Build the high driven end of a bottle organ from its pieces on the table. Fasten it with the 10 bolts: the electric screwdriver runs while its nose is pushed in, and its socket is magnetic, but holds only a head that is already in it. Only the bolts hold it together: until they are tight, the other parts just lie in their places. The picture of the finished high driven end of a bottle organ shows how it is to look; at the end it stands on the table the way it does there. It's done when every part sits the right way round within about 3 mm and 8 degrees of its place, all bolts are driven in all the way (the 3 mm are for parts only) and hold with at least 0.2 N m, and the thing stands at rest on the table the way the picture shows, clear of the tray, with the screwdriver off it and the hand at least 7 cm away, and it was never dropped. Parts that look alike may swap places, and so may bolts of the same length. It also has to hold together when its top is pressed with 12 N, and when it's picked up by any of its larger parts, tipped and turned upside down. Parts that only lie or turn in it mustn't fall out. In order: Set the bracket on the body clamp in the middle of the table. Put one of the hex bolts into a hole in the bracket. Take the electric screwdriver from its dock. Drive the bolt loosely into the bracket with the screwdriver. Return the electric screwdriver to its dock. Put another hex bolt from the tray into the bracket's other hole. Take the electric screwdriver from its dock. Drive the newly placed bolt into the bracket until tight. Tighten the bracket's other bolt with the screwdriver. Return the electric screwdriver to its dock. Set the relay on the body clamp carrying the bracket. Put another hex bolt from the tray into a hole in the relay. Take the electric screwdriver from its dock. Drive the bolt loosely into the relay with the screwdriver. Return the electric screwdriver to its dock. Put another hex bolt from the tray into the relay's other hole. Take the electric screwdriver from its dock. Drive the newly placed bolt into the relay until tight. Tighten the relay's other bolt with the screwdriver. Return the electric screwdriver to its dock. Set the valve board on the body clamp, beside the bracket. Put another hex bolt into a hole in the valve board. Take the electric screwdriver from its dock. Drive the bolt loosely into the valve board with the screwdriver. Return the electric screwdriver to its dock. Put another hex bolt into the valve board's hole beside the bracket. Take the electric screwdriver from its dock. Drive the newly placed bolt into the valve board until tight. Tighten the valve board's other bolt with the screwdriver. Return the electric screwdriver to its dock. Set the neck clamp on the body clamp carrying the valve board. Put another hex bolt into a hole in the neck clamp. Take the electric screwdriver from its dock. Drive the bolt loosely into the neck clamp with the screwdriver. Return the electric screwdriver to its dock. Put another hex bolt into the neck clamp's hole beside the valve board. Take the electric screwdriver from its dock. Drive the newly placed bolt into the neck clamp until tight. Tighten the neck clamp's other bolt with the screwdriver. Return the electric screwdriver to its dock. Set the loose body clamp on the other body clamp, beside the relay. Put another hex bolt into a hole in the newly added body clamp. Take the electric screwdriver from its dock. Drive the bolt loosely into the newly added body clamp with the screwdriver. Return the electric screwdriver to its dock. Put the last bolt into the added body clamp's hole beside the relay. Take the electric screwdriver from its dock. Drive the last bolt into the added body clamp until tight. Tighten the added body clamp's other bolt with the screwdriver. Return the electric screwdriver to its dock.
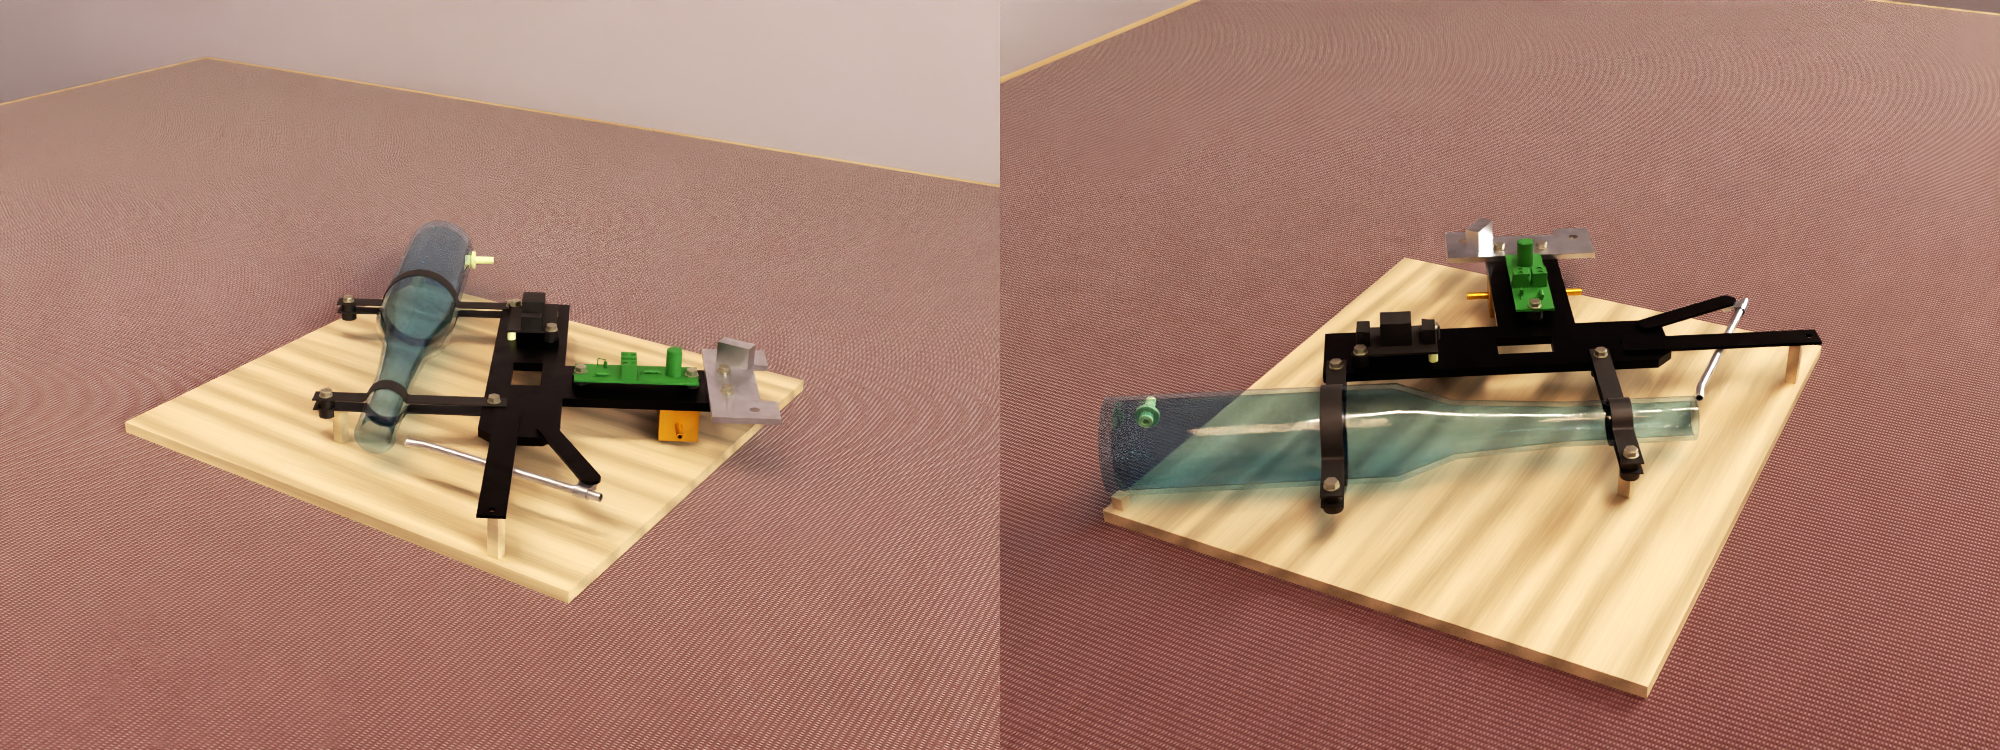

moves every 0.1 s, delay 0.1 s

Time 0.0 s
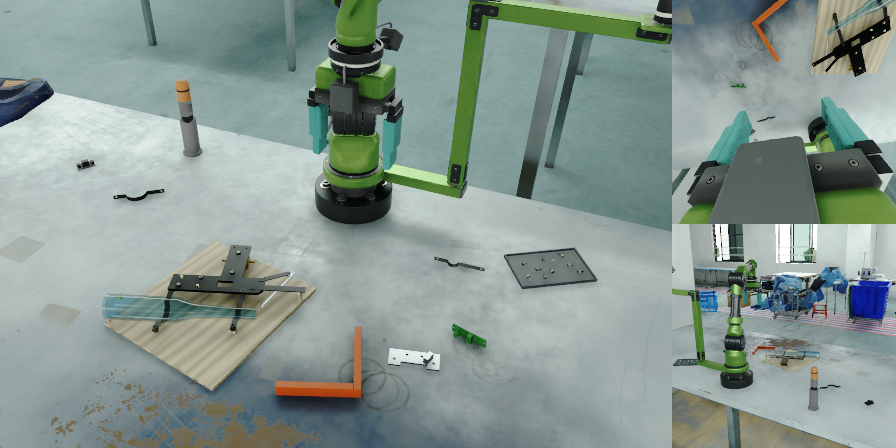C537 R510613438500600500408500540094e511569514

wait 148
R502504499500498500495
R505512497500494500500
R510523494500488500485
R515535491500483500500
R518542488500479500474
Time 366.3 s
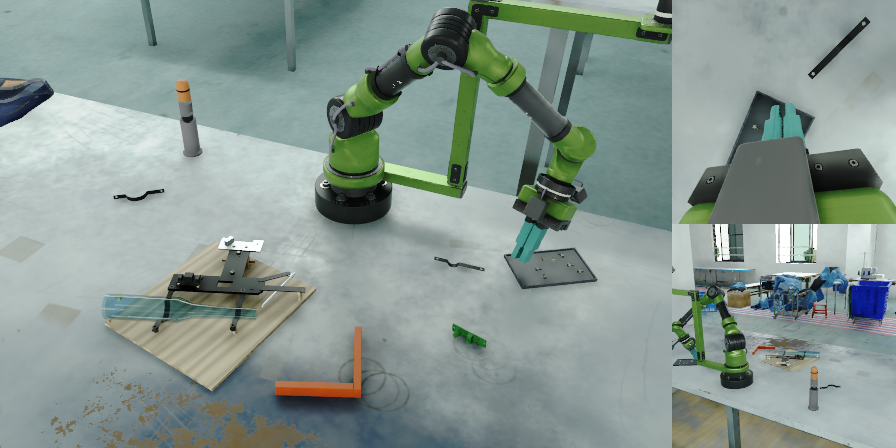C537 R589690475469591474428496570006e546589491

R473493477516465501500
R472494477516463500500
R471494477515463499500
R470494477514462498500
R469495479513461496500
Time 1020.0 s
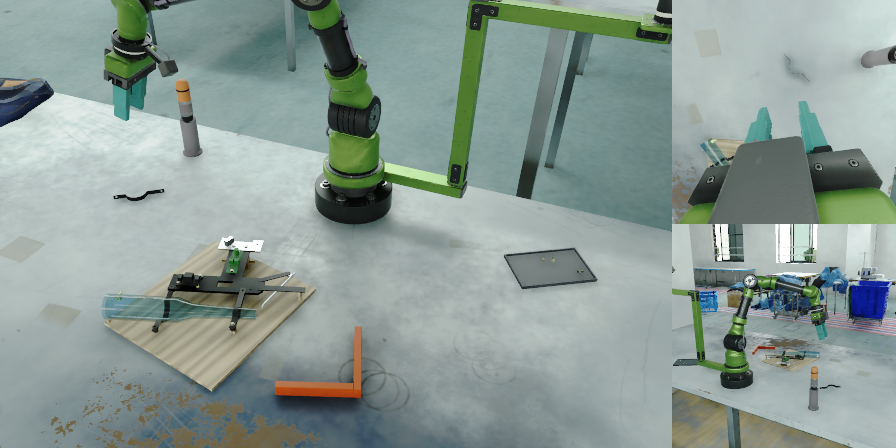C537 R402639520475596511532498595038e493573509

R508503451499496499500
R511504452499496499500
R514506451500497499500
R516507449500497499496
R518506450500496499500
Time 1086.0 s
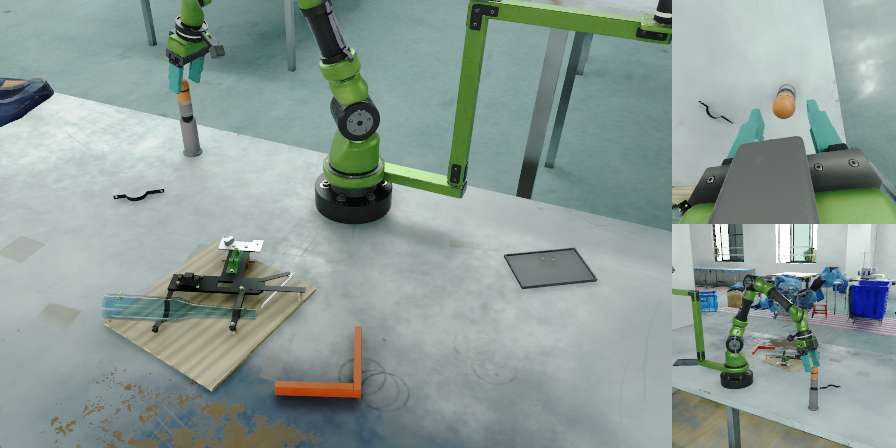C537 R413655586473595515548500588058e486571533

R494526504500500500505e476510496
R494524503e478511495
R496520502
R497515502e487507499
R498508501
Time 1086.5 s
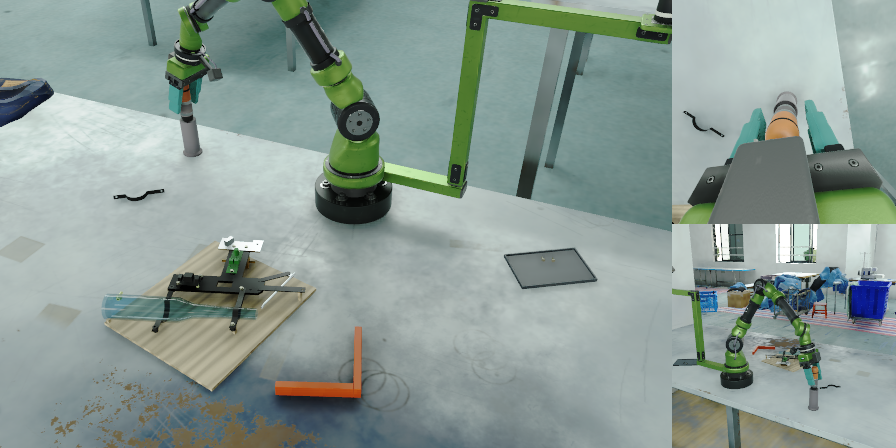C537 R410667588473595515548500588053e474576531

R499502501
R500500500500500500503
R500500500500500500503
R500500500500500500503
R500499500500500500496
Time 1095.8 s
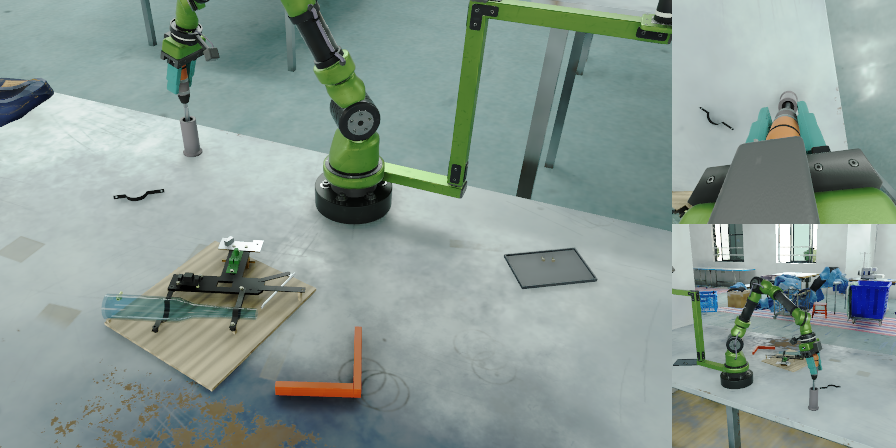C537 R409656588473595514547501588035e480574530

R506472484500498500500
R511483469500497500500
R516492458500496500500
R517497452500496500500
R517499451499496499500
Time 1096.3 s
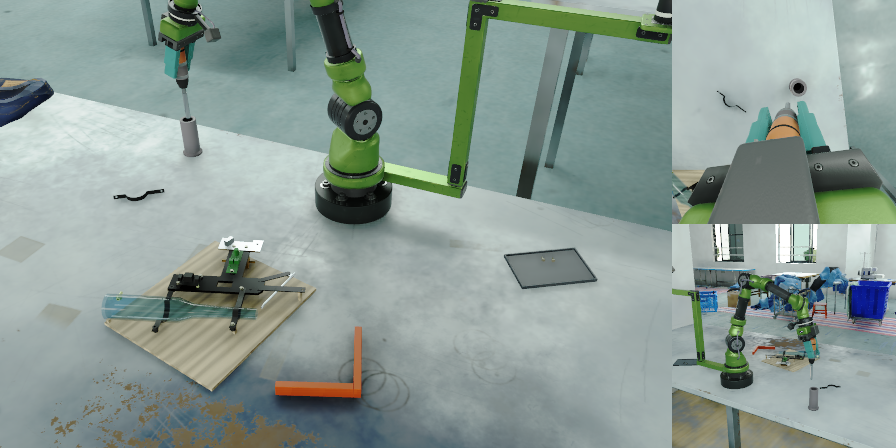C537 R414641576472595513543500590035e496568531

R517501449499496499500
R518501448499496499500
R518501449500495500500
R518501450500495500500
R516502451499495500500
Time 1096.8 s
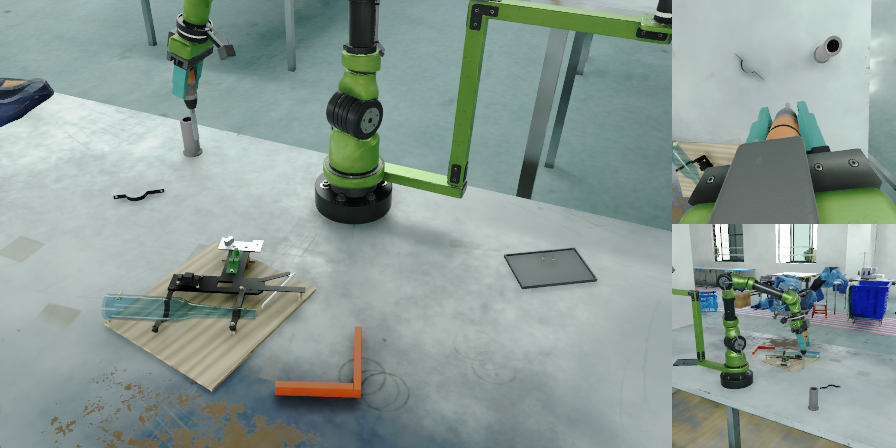C537 R423642549471595511536500593035e515568545

R515503452499496499500
R516503452500496499500
R517504451500495500500
R517505452499495500500
R517506453499496500500
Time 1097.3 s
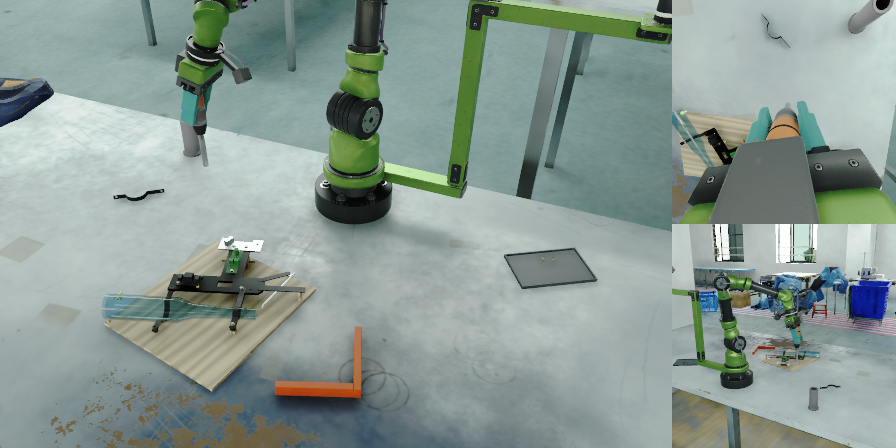C537 R432643526471595509529500596035e519568547

R517505453500496500500
R517504452500495500500
R518504450499495499500
R519504449499496499500
R518505450500496500500
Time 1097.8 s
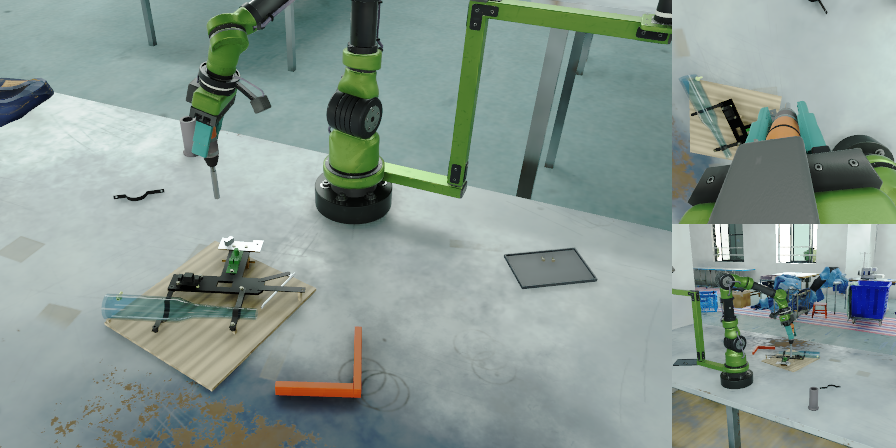C537 R443646498470595506521500598035e516567543

R516508452500496500500
R515508452499495500500
R515508453499495500500
R515508455500496500500
R514507458500496500500
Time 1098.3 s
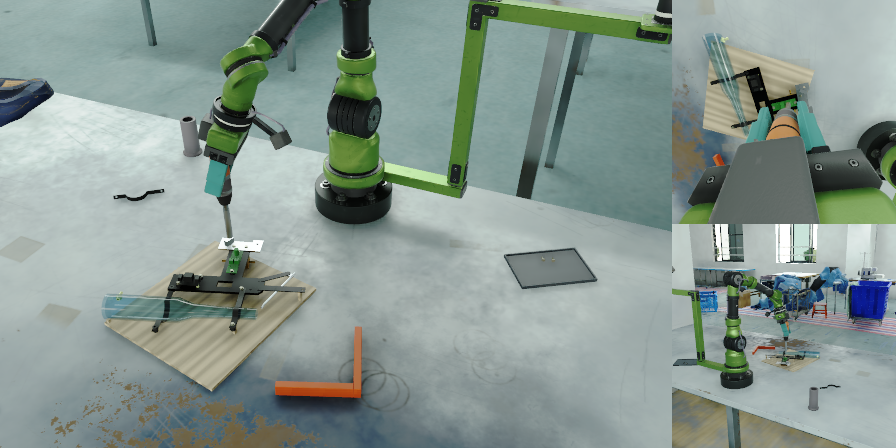C537 R452650472470595504513500599035e509567531

R512506464499496500500
R510505471499497501500
R508504478
R506502485500499500500
R503501493
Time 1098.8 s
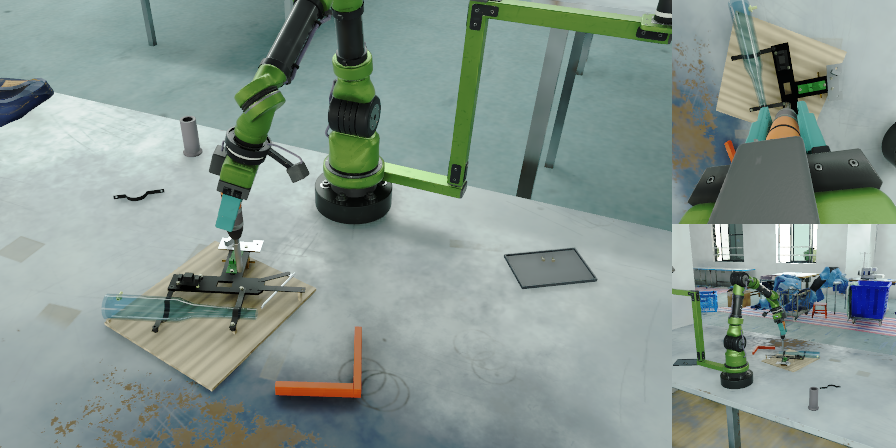C537 R458654455469595502508501600035e505568519

hold
hold
hold
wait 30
R500502500
R498507500
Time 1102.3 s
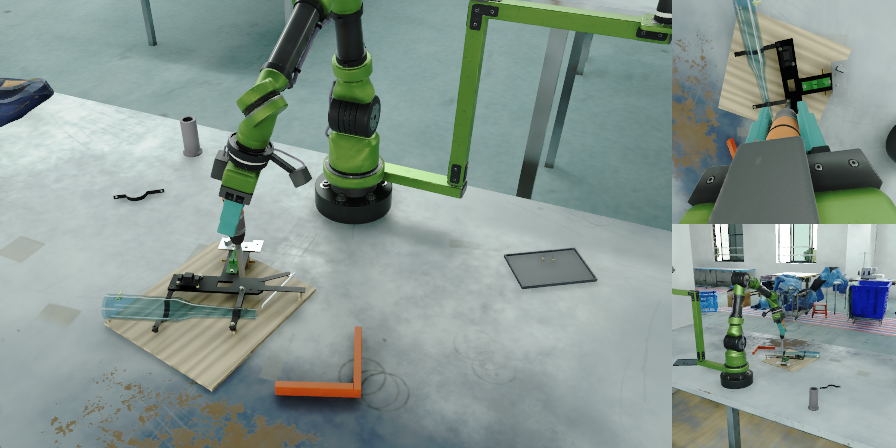C537 R459654453469595502507501600035e505569518

R497511499
R497512500
R499509500
R500506500
R501503500
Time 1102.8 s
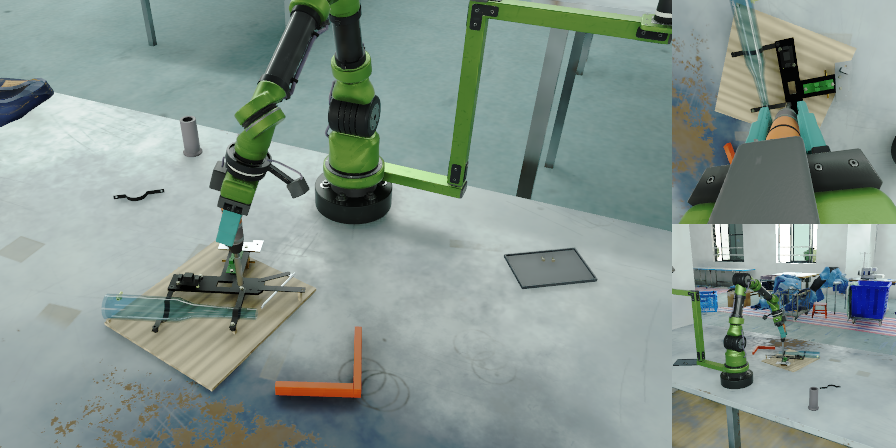C537 R458660453469595502507500600035e504569515

R501501500
hold
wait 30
R500500500
R500501500
R500502500
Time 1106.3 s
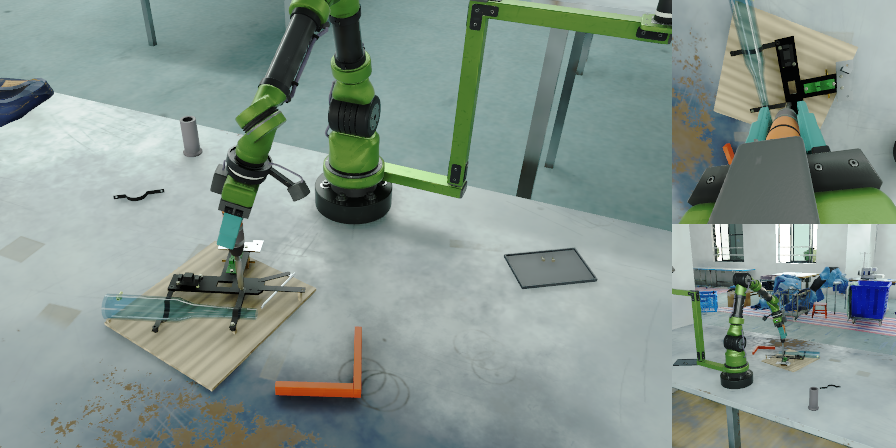C537 R458661453469595502507501600035e504569515

R500502500
R500502500
hold
hold
hold
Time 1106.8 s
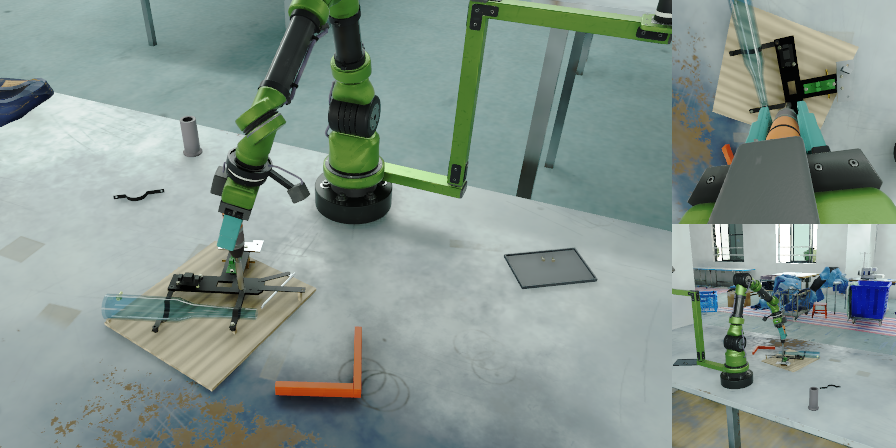C537 R458661453469595502507500600035e504570514

hold
hold
hold
hold
hold
hold
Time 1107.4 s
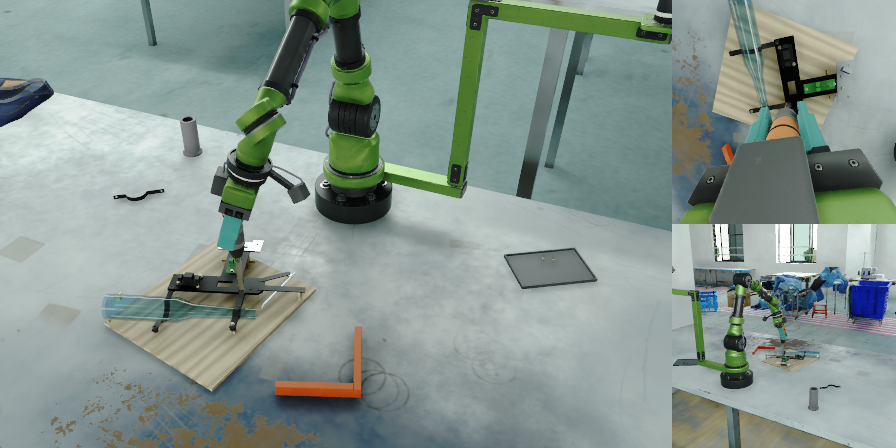C537 R458662453469595502507500600035e504570514

hold
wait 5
R500499500
hold
R501499500
hold
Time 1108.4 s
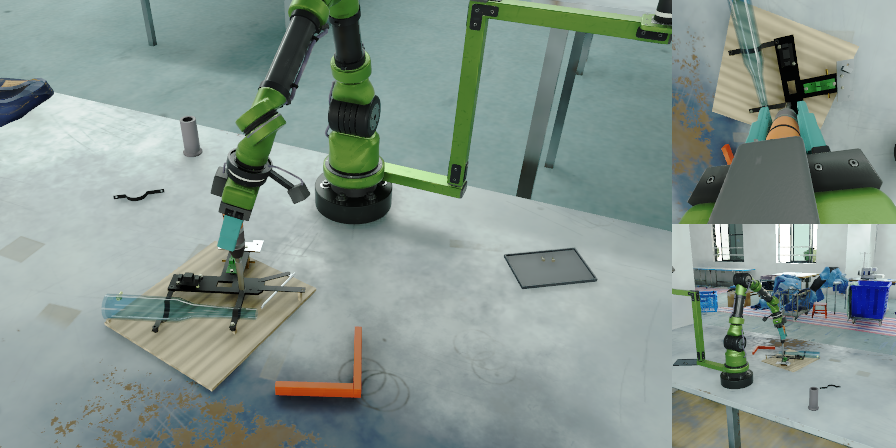C537 R459662453469595502507500600035e504570514

hold
hold
hold
R500500500
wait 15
R500501500
R500502500
R500503500
R500504500
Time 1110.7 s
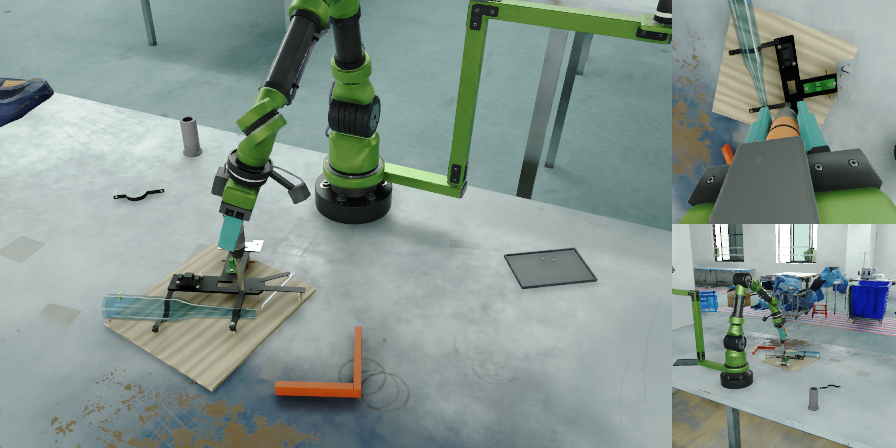C537 R459662453469595502507500600035e504570514

R500505500
hold
R501504500
hold
R500504500
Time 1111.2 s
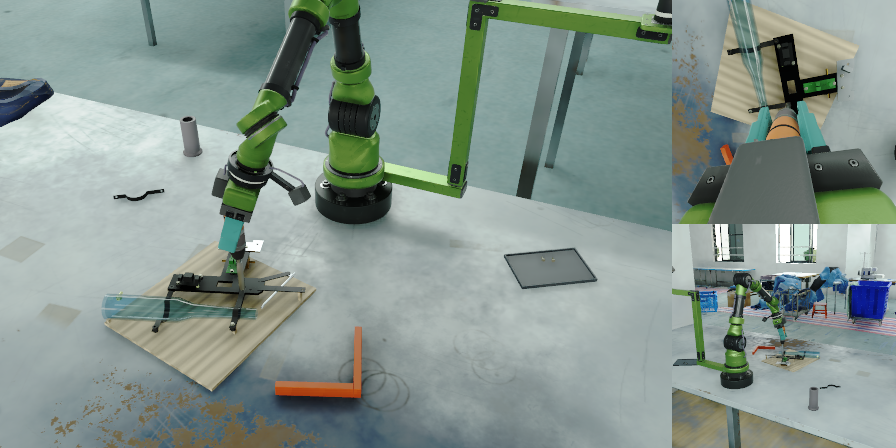C537 R459663453469595502507500600035e504570514

hold
hold
hold
R500504500
hold
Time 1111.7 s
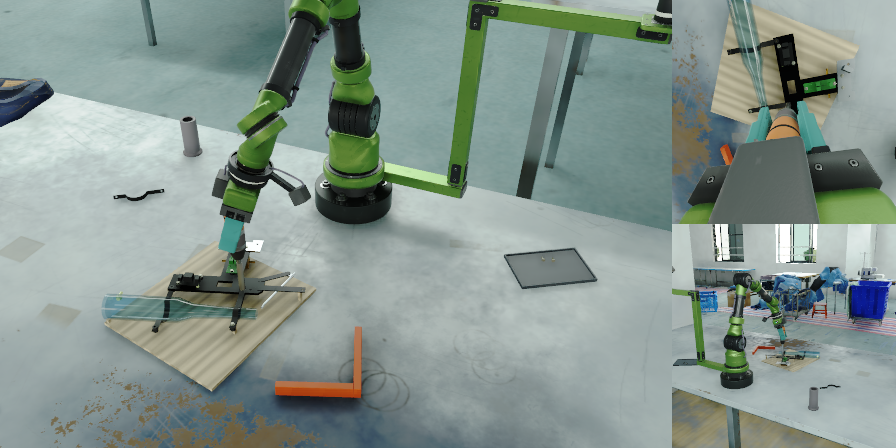C537 R459663453469595502507500600035e504570514

hold
hold
R500504500
hold
hold
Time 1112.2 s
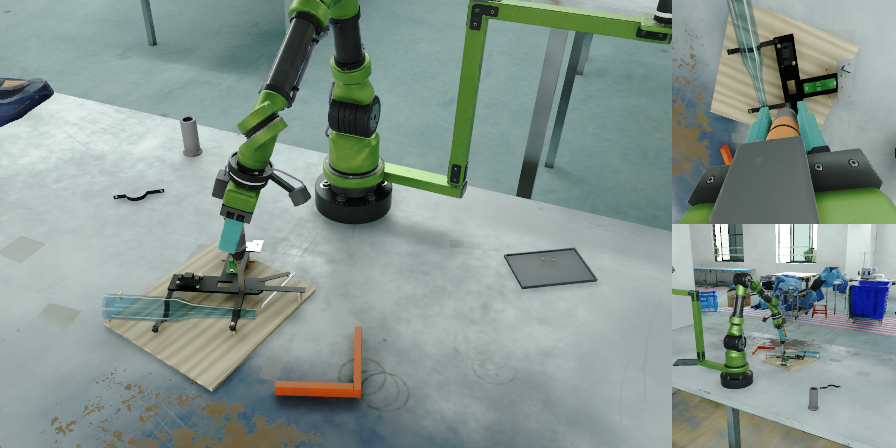C537 R459663453469595502507500600035e503570514

hold
R500504500
hold
hold
hold
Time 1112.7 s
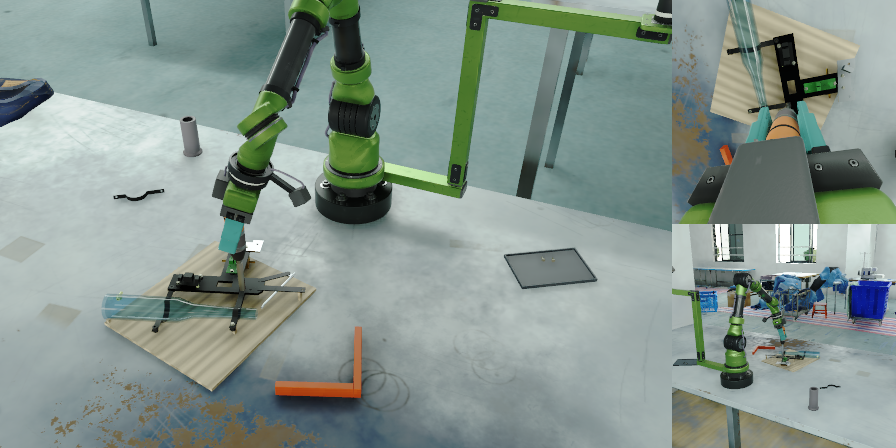C537 R459663453469595502507500600035e503570514

R500504500
hold
hold
R500504500
hold
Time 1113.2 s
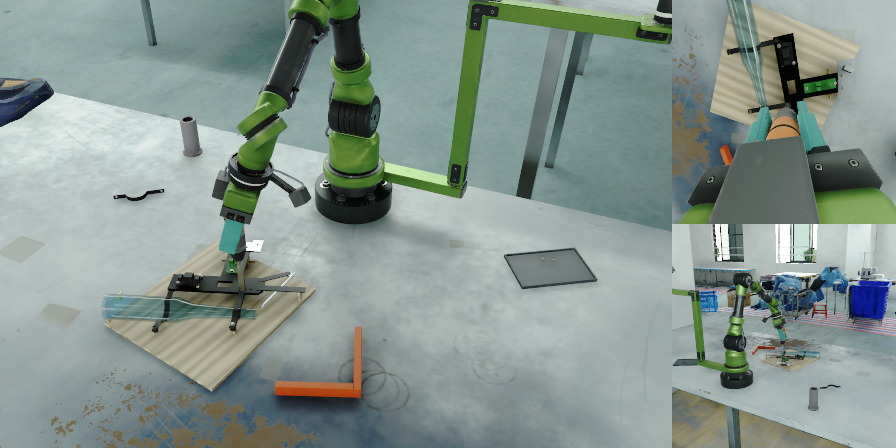C537 R459663453469595502507500600035e503570513

hold
hold
hold
hold
hold
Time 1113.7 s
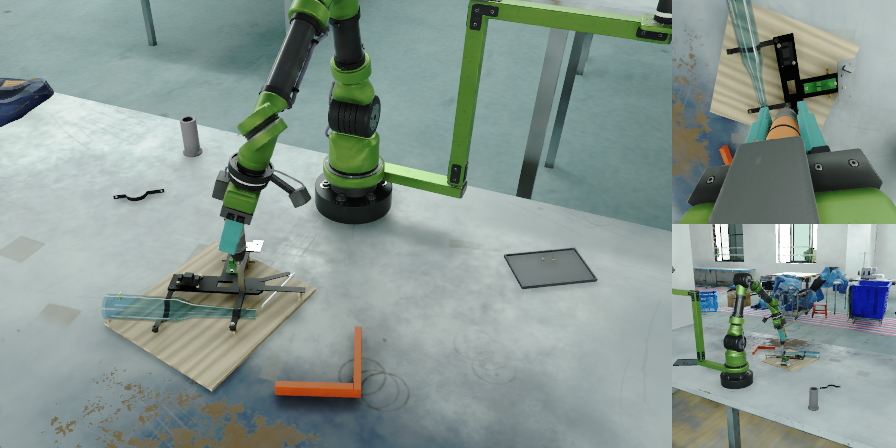C537 R459663453469595502507500600035e503570513

hold
hold
hold
hold
hold
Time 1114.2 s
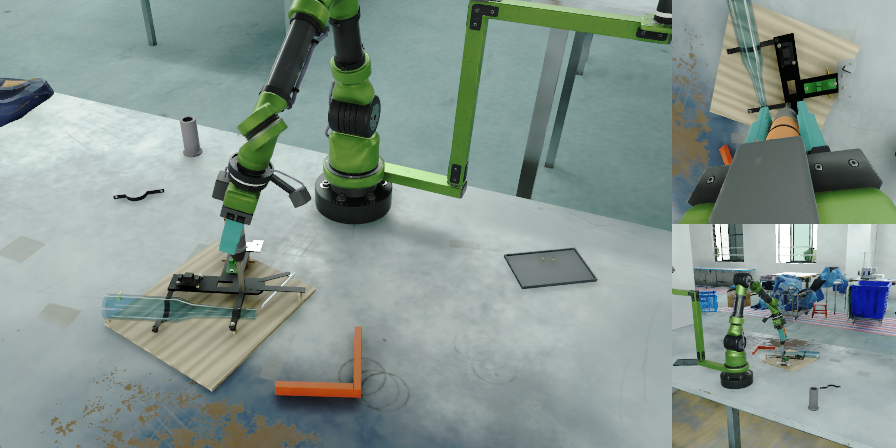C537 R459664453469595502506500600035e503570513

hold
hold
hold
Re506501496
hold
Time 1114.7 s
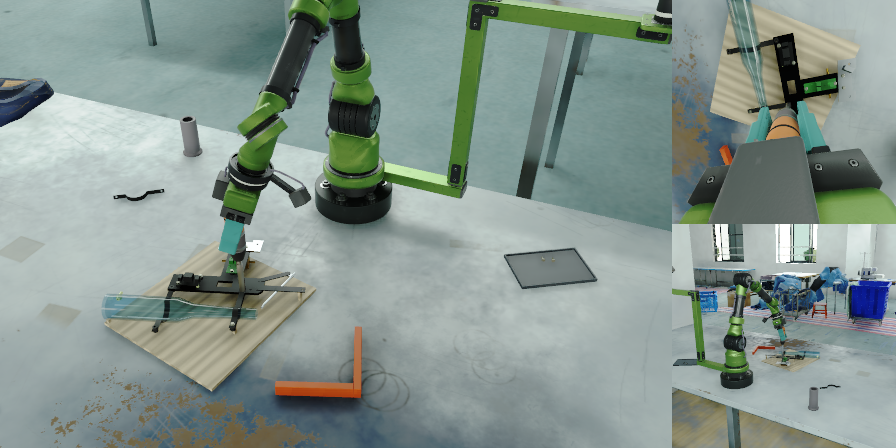C537 R459664453469595502507500600035e503570513

hold
R500501500
R500499500500499500500
R500499500500497500500
R500499500500495500500
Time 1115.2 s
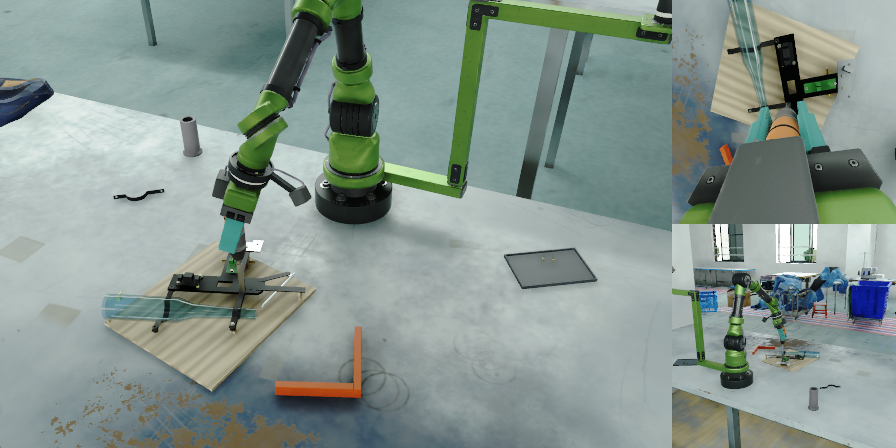C537 R459663453469595502506500600035e505570513

R500499500
R500498500500498500500
R499497500
R499496500
hold
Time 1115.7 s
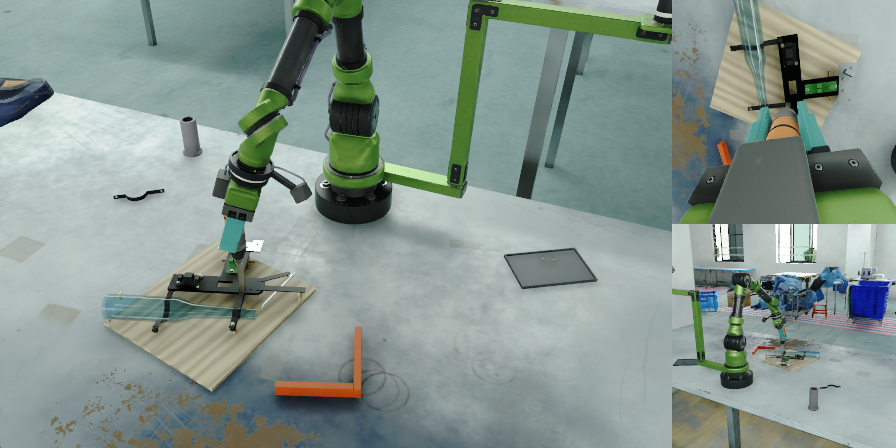C537 R459663453469595500501501600035e505569514

hold
hold
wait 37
R501497500
R501490500
R500484497
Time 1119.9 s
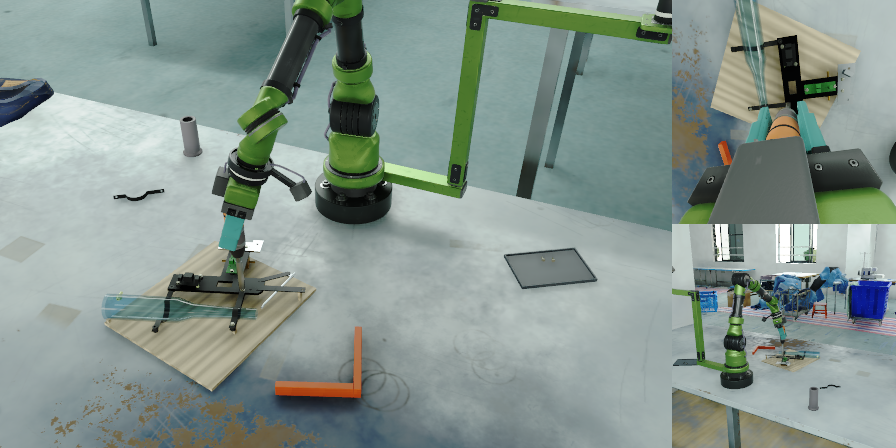C537 R459662453469595500501500600035e505569515

R499484489
R498487480
R498493470
R497497465
R497498467
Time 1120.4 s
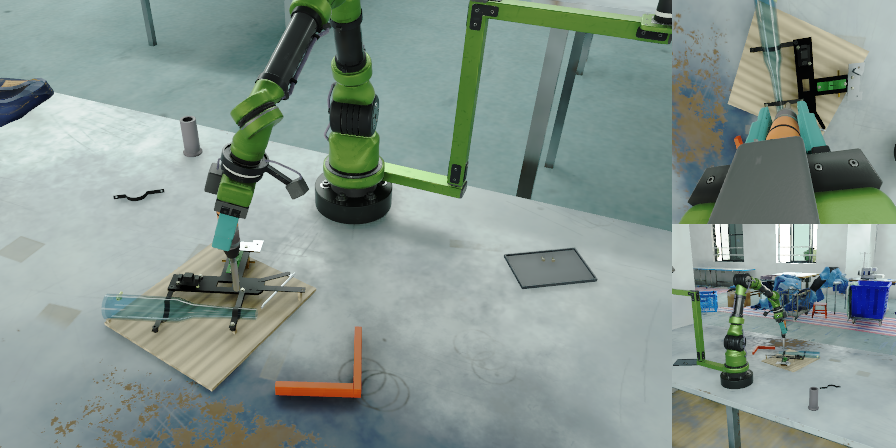C537 R458655443469595500501500600035e505571511

R498498472
R499499480
R499499487
hold
hold
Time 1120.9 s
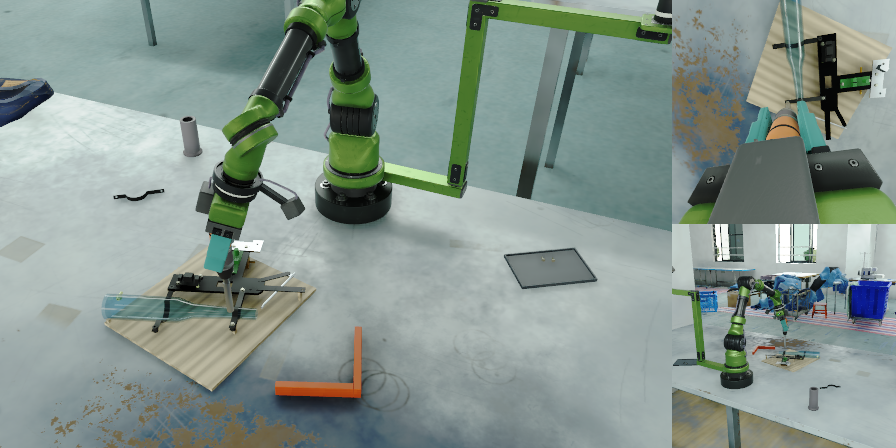C537 R457655431469595500501500600035e503575500

hold
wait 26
R500501500
R500506499
R501511499
R501512500
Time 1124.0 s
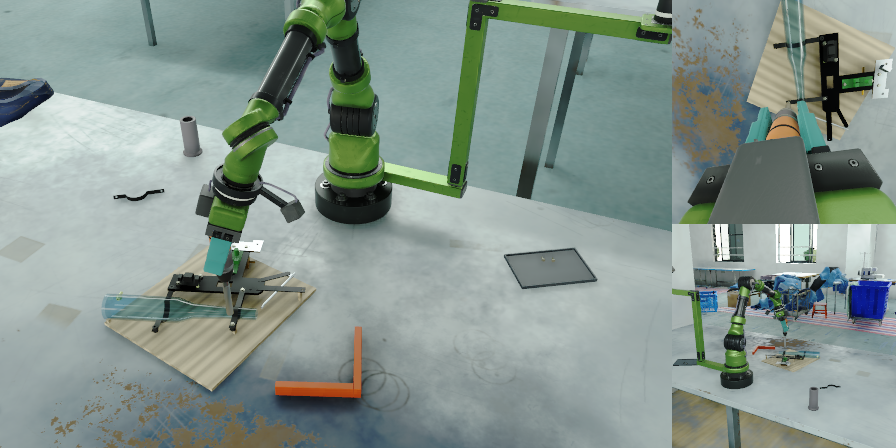C537 R457656431469595500501500600035e502575499

R500510500
R500507500
R500504500
R500502500
hold
